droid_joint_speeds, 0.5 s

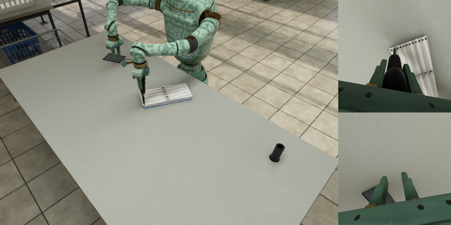R joints 117 32 -112 88 -104 90 -74, 569 -175 121, 0 1 -100, 98 18 0, 30. L joints 101 22 -77 47 121 -120 4, 677 244 163, 1 0 -100, -87 -49 -1, 34. Torso joints 225. Base. Camera 1275 1115 965, -48 -53 -70, -73 68 -1

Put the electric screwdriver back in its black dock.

[0.00, 0.00, 0.00, 0.01, 0.00, 0.00, 0.00, 0.73, 0.03, 0.00, -0.01, 0.00, 0.04, -0.04, 0.11, 0.78, 0.000, 0.000, 0.000, 0.000]
